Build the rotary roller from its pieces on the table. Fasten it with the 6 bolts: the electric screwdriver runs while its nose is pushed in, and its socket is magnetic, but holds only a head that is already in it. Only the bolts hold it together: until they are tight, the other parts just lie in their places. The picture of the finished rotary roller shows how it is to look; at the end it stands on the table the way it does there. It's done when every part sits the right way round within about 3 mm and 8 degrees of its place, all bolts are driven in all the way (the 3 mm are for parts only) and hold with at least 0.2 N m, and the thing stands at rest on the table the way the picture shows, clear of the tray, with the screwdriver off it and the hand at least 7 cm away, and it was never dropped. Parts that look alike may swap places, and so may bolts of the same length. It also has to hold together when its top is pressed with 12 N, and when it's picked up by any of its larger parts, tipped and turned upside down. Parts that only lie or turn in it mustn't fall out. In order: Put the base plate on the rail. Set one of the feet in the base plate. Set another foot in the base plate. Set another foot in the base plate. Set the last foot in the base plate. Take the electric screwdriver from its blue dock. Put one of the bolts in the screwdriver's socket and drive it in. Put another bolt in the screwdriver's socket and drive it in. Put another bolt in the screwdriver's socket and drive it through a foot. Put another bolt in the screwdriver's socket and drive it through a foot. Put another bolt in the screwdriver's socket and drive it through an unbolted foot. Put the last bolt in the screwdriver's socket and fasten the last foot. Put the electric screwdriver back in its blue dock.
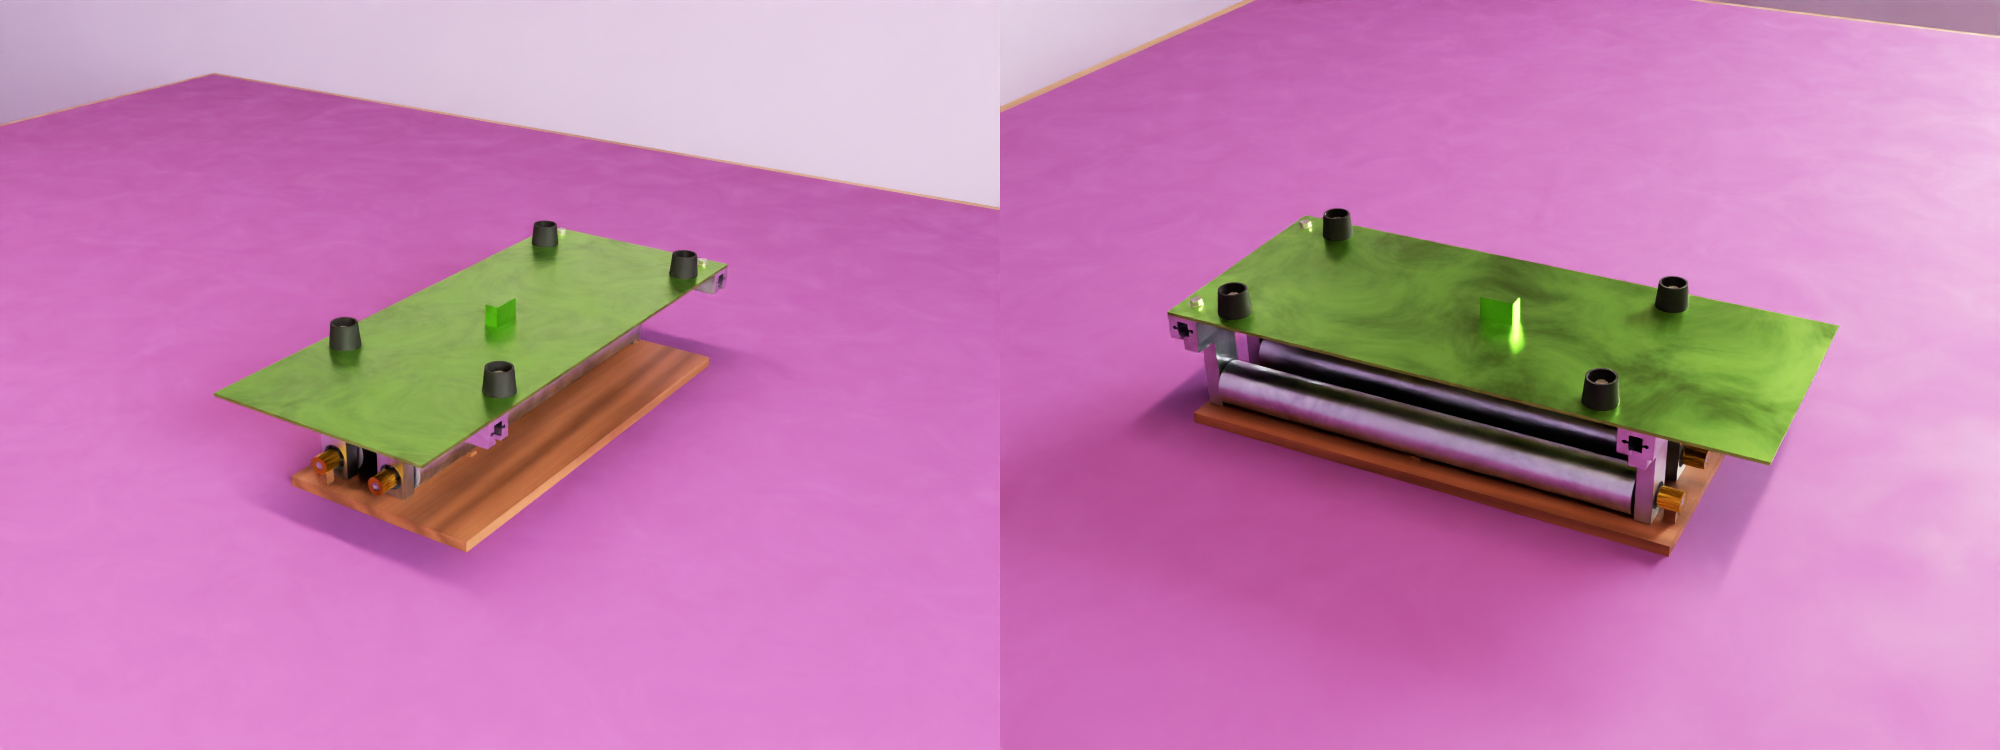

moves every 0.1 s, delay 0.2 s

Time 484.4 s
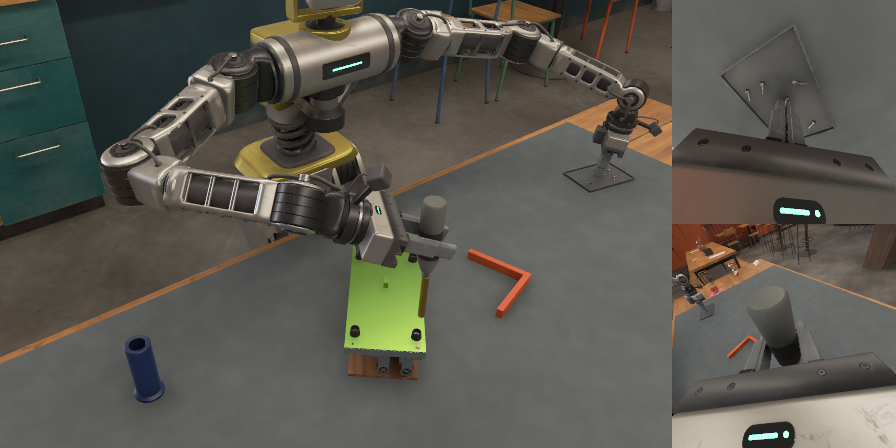C535 R537625419594533509509500400033e422614450 L665693576490599503467499405001e610619608

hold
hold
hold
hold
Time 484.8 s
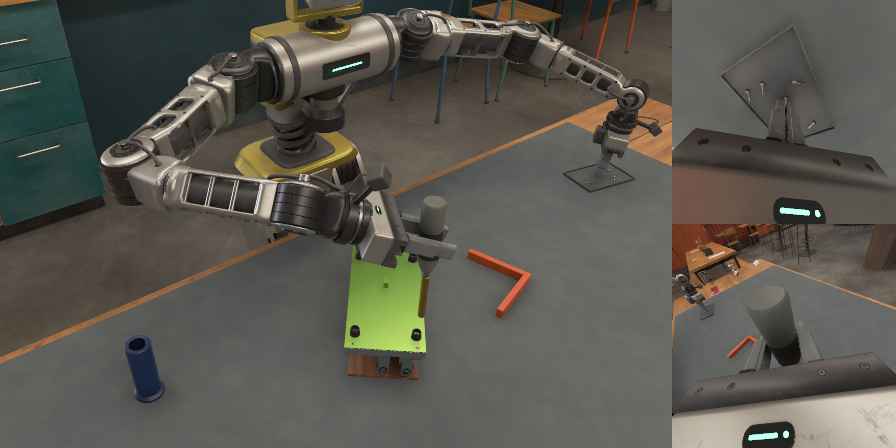C535 R537625419594533509509500400033e422614450 L665693576490599503467499405001e610619608

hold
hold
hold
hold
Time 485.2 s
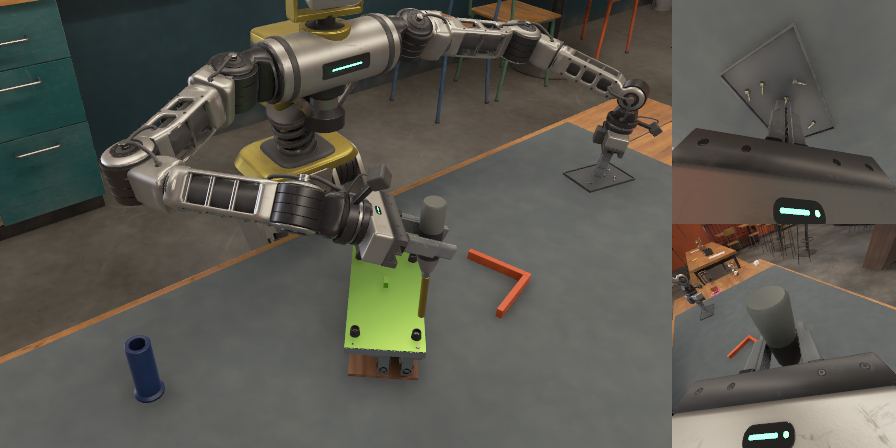C535 R537625419594533509509500400033e422614450 L665693576490599503467499405001e610619608

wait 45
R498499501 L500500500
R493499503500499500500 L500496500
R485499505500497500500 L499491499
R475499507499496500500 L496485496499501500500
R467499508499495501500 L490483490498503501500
